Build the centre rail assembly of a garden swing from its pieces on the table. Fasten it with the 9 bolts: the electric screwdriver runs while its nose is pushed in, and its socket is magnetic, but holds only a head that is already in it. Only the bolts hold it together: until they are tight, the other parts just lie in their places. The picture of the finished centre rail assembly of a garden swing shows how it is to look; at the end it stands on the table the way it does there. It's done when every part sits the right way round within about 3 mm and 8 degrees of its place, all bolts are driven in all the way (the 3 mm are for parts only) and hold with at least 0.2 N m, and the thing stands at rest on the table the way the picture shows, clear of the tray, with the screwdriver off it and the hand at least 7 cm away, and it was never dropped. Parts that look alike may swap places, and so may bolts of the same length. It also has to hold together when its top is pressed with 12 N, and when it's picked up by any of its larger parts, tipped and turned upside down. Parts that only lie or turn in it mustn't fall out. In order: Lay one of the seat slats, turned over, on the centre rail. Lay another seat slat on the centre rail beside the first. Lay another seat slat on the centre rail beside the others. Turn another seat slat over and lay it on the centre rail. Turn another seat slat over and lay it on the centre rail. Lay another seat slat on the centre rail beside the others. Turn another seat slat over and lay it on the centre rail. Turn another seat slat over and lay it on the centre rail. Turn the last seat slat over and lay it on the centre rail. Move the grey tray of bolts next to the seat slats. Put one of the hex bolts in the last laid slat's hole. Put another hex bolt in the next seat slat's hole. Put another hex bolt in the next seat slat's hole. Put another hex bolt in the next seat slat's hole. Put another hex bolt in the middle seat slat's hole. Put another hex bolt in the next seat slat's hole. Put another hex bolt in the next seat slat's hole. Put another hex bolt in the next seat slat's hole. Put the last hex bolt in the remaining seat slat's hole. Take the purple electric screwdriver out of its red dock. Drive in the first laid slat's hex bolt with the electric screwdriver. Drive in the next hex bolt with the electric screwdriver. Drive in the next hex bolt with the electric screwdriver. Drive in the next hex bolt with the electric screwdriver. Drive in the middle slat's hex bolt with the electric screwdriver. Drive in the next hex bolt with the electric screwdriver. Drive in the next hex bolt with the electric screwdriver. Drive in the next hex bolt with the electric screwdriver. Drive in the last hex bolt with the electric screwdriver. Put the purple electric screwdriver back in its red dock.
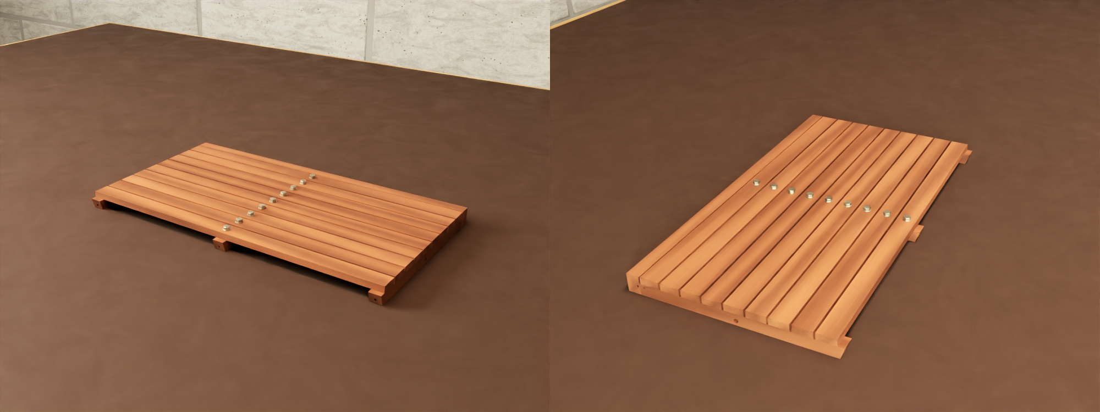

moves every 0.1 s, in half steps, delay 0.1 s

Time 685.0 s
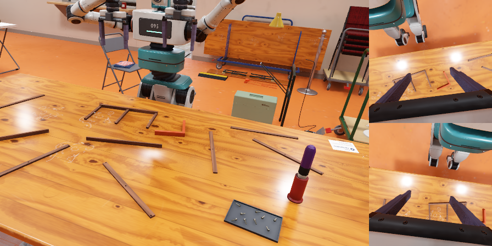C526 R411574614497600499594502467128e350540645 L496564576498600501594502466128e562499610

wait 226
L500500498
L502500492498500502500
L504500480495498503500
L509500467491496504500
L513498456487496505500e514502511
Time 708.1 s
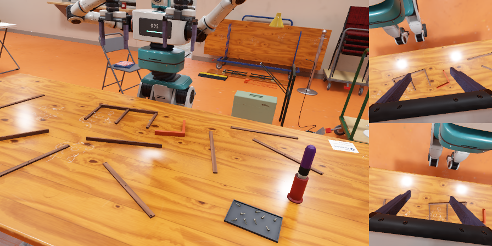C526 R411574614497600499594502467128e350540645 L496564573497600499594503467128e563499610

L518496444484496509500
L524494433480496508500e523506515
L533494421476496509500e523504517
L541492412474496509500
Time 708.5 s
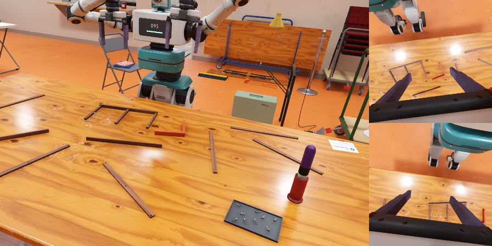C526 R411574614497600499594502467128e350540645 L500564561492599487595504469128e567500612

L552488405470496508500e531516519
L564486399466496505500e532514523
L575484395465496503500e534520521
L587484394461496502500e536526522
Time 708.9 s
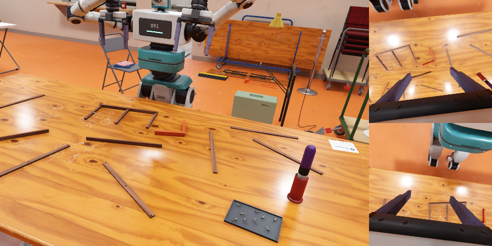C526 R411574614497600499594502467128e350540645 L512561540487593466596503471128e574504616

L600484394460498498500e540530525
L611484398458498493500e538534522
L618488404459500490500e538538522
L623494411459502483500e539542520
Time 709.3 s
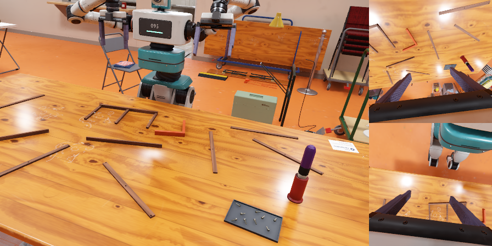C526 R411574614498600499594502467128e350540645 L534558517488579440596494473128e582510621

L623502421460506477500e537546518
L616512432463508474500e534552515
L606522440465512470500e530556512
L590534449467516464500
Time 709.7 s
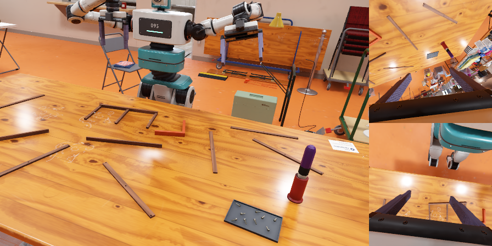C526 R411574614498600499594502467128e350540645 L560558499495560420592471473128e590521625

L570548457469520461500
L544560466472526457500e518566500
L516572473474532456500
L486578479475538452500e508572489
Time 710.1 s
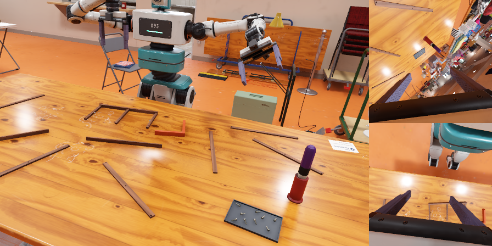C526 R411574614498600499594502467128e350540645 L576567490495541409574440469128e595535626

L461568484473544445500
L442536484464550435500
L441498488456552426500
L446470493449550420500
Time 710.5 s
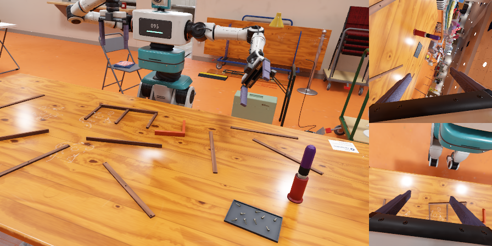C526 R411574614497600499594502467128e350540645 L567581486478526406529410468128e596549623

L449466502448548418500
L447478509450548416500e492518482
L445498517454550415500
L448518524457550413500e489508475
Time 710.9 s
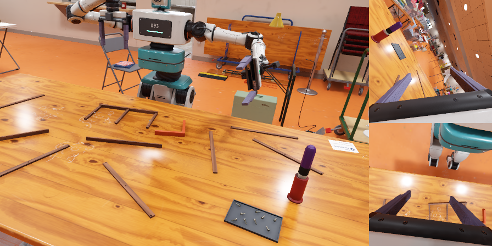C526 R411574614497600499594502467128e350539645 L554575486454513412461408507128e594555620

Re502508498 L457542530463550415500
L471548533466550417500e489502475
L486564536472550421500
L501562537475552423500e485490474
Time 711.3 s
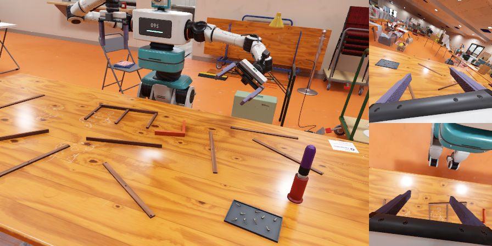C526 R411574614497600499594502467128e350539645 L544584493435527430426457552128e592557615

L517572538481550425500
L535564536486548430500e486488477
L551562539493546433500
L562548537497544438500
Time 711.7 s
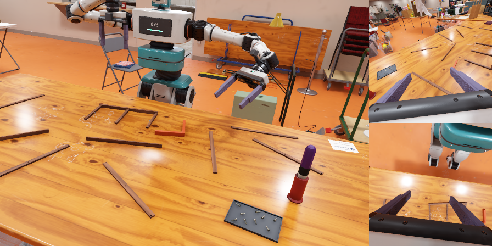C526 R411574614497600499594502467128e349539645 L548599502435557449443508582128e589555609

L571542539500540441500e490482481
Re502506498 L578532539503536446500
L582520539508534451500e489480485
Re502504498 L584510538512530453500
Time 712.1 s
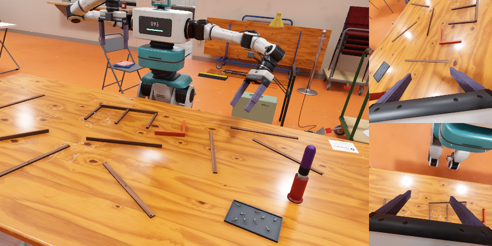C526 R411574614497600499594502467128e350539645 L564609511453582467480527594128e586553606

L580498537510526459500e490474488
Re502504500 L576496538514520464500
L570486535513518468500e491476492
L565488532514514472500
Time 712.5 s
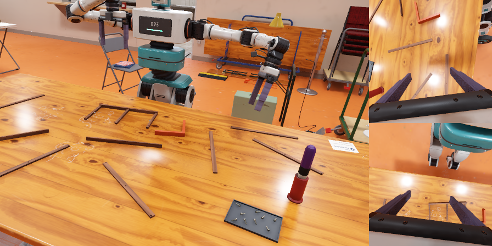C526 R411574614497600499594502467128e350539645 L583609520476596483508520598128e584549603

L554482527513512478500
L545486528512510482500
L536486522509506486500
L527486516507504487500
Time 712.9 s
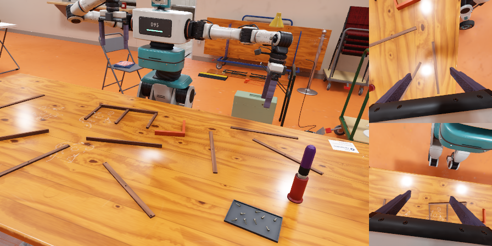C526 R411574614497600499594502467128e350539645 L596606527493600494520508598128e583545602

L518490512504504491500
L509496506503502496500
hold
hold
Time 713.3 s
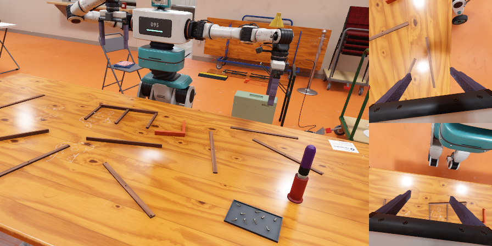C526 R411574614497600499594502467128e350539645 L601603530499600498523503597128e583544602

hold
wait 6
L500500500500500500480
R496504499500510500500e494492509 L500512500
R492508500500522500500e488482520 L500530500500500500460
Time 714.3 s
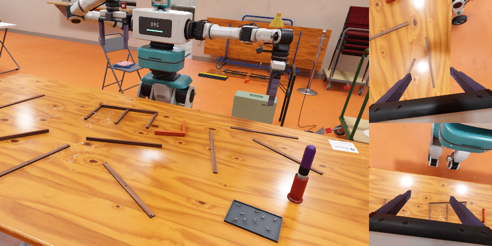C526 R411574614497600499594502467128e350539645 L600603530499600498523502597128e583544601

R487514501500532500500e483474531 L500548498500500500460
R484518501500540500500e482470537 L500560498500500500460
R482518500500546500500e484468539 L500560498500500500460
R481520502500550500500e486474538 L502554498498500500460
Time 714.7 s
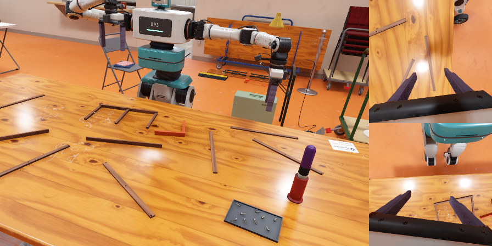C526 R408577614497600500584503446128e346534651 L600613530499600498523502597084e583547602

R479520502500550500500 L502542500498500500476
R479518502500550500500 L502528500
R479518502500550500500 L500514500
R479520504500550500500 L500506500
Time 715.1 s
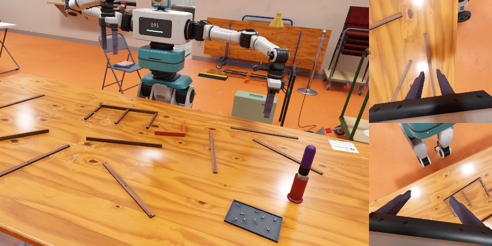C526 R403581614497600501557503418128e344531658 L601623529499600498523502597040e583550602

R479522504498550500500
R479522502500548500500
R479520502500548500500e490502518
R481520502500550500500
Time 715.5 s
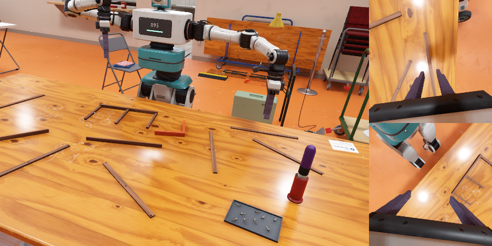C526 R398586614498600502522502402128e341533662 L601624529499600498523503597040e583551602

R481520502500550500500
R479520502500550500500
R477518501500550500500
R479518502500550500500
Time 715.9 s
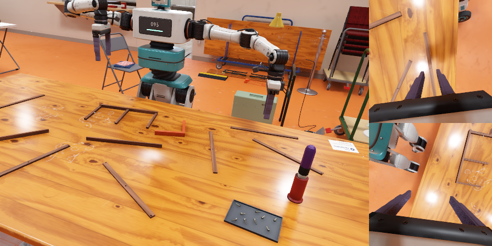C526 R393591614499600503483503402128e339535666 L601624529499600498523503597040e583550602

R481520502500550500500
R481520502500548500500e494502519
R479518502500548500500
R479518502500550502500
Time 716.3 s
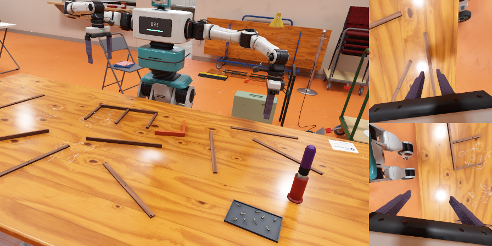C526 R388595615500600503447503416128e337536670 L601624529499600498523503597040e583550602

R479522502500550502500
R479522502500550500500
R482518500500546500500
R485516501500538500500
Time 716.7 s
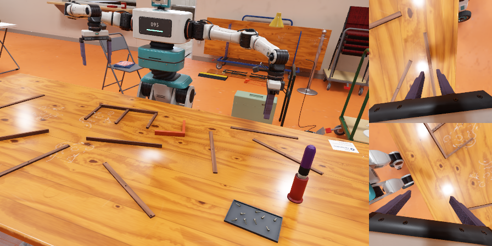C526 R383600616501600503418502442128e336538674 L601624529499600497523503597040e583550602

R490512500500528500500
R492508500500520500500
R494504501500510500500
hold
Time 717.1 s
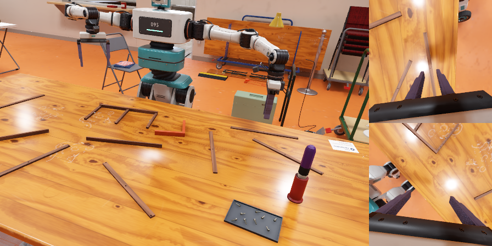C526 R380602616502600503407503463128e335540675 L601624529499600497523503597040e583550602

hold
R500500500
hold
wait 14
L500508500500500500495
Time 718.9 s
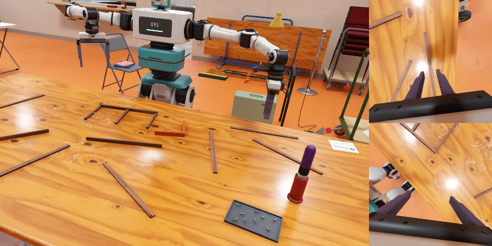C526 R380603616502600503407503464128e335540676 L601624529499600497523503597040e583550602

L502530498
L505552497500500500488
L505566497
L506568499
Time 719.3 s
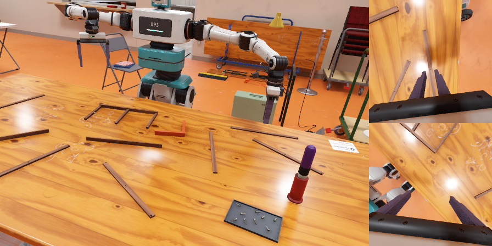C526 R380603616502600503407503464128e335540676 L602632529499600498523502597028e582552601

L506556499
L502538498
L500522500
L500512500500498500503
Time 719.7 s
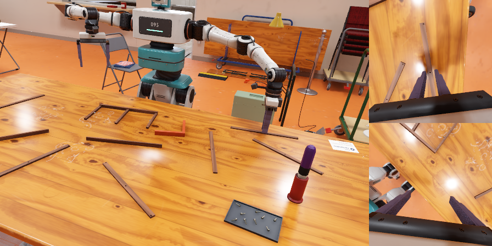C526 R380603616502600503407503464128e335540676 L602643529499600498523502597028e579557598

L500510500
L498508500
L498506500
L498504500500500500495
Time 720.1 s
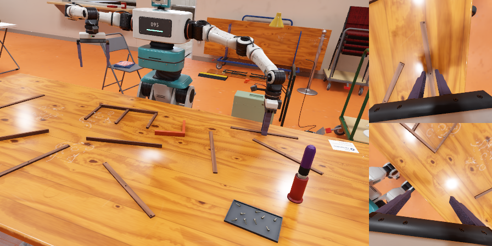C526 R380603616502600503407503464128e335540676 L602645529499600498522502597030e579558597

hold
hold
L498504500500500500505
L498504500
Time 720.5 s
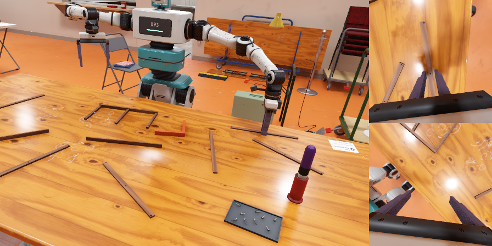C526 R380603616502600503407503464128e335540676 L602645529499600498522502597026e578558597

L498504500500500500515
hold
hold
L498504498500502500491
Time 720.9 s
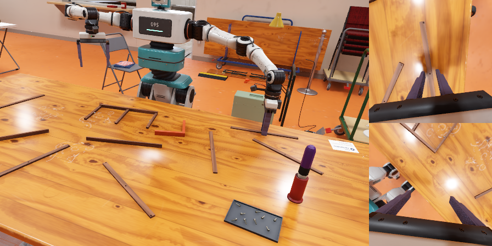C526 R380603616502600503407503464128e335540676 L602645529499600498522502597041e579558597

hold
L498504498500500500500
hold
hold
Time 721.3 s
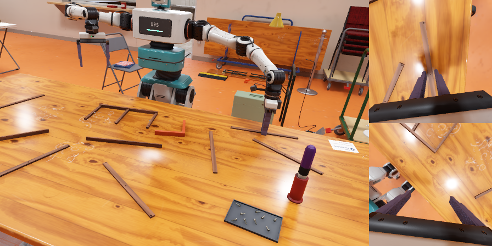C526 R380603616502600503407503464128e335540676 L602645529499600498523502597026e578558597

hold
L500504500
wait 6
L500502500
L500498500
L500496500
L500494500
hold
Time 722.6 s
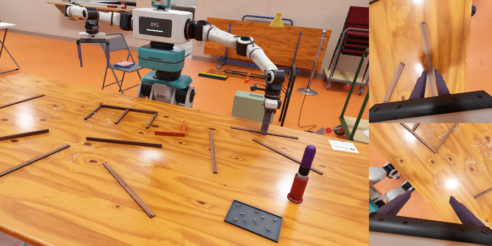C526 R380603616502600503407503464128e335540676 L602644529499600498523502597026e579558597

hold
L500500502500500500474
hold
L500500500
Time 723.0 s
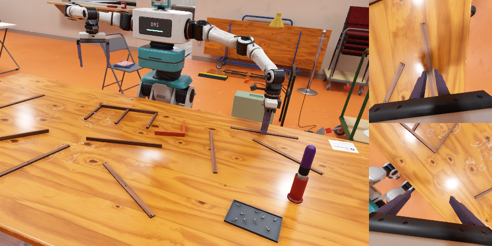C526 R380603616502600503407503464128e335540676 L602644529499600498523502597026e579558598

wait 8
L500500500500500500514
L500500500500500500511
hold
hold
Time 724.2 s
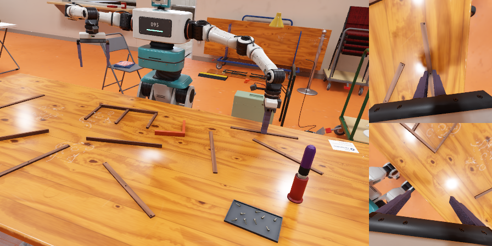C526 R380603616502600503407503464128e335540676 L602644529499600498523502597015e579558598

hold
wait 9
L500502500
hold
L498502498
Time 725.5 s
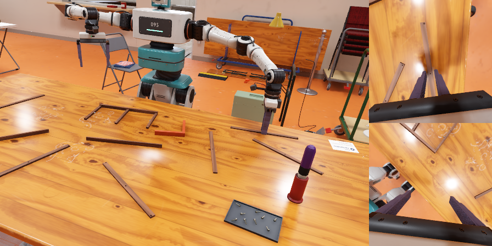C526 R380603616502600503407503464128e335540676 L602644529499600498523502597026e579558598

hold
hold
L502500500500500500474
hold
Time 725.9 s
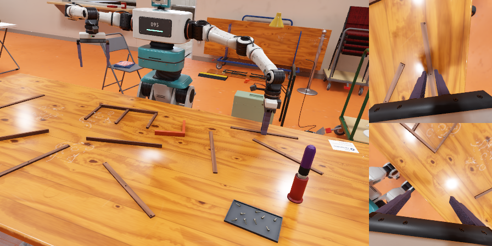C526 R380603616502600503407503464128e335540676 L602644529499600498523502597026e579558597

hold
hold
hold
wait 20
R500500500500502500495
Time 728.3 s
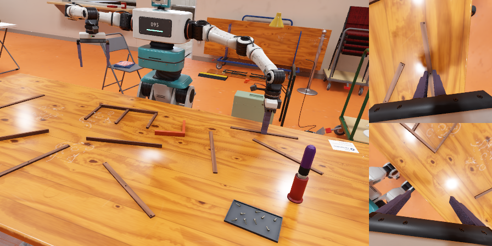C526 R380603616502600503407503464128e335540676 L602644529500600498523502597015e579558597

R505500497497504495500 L500488500
R514502493495506487487 L500470500
R522502490494508480500 L494454501500498502500
R529502488491512474492 L482444500501496504500
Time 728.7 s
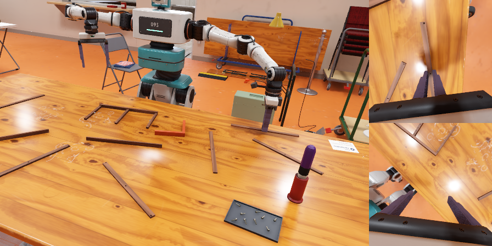C526 R382603615508600500406508467115e335541677 L602640529499600498523502597015e580557598

R532500484490514469500 L465442503504492509500
R532498484492514468491 L442446502507486514500
R534498483493514466500 L427452499508482518500
R534498483493514466492 L411454496512480523500
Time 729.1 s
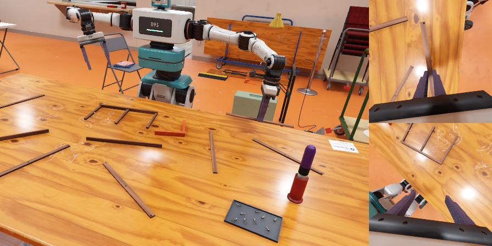C526 R389603612531595492407528476098e333544683 L592628529491600501514501599015e581552600

R534496483493514466500 L403456496514476523500
R534498483495514466491e499508524 L401456496516476524500
R532498484495514466500 L400456498516476524500
R530496484495512464492 L398456497516476524500
